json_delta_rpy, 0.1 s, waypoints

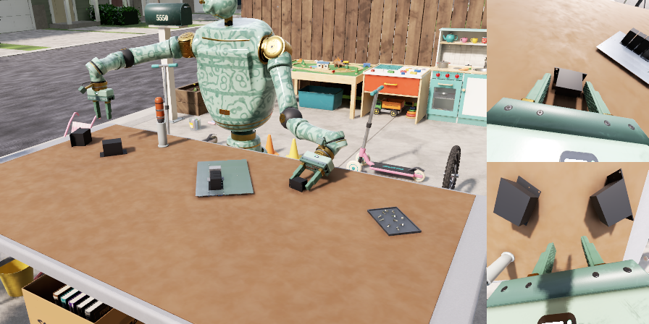R 539 -380 131, 0 0 -100, 13 -99 0, 50. L 535 579 19, 84 -24 -49, -27 -96 -1, 63. Base. Camera 1814 1189 662, -78 -51 -37, -54 84 -3

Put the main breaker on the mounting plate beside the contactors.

{"right": {"position": {"x": -0.4, "y": 0.1, "z": 0.6}, "rotation": {"roll": -0.2, "pitch": 0.4, "yaw": 0.0}}, "left": {"position": {"x": -0.4, "y": 0.0, "z": 0.4}, "rotation": {"roll": 0.0, "pitch": 0.0, "yaw": -0.2}, "grip": 0.01}, "base": {"forward": 0.0, "left": -0.1, "turn_left": 0.0}}
